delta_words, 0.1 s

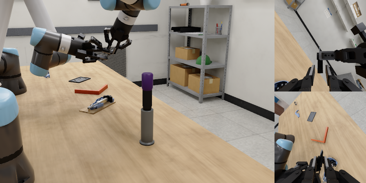R -111 160 1207, -42 82 38, 89 45 2, 18. L -148 182 1178, 90 30 32, 42 -82 -39, 28. Camera 1163, 0 29 96, 100 0 0

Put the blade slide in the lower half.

R right 0 tipaway 0 close 8 L left 16 up 6 near 4 tipaway 0
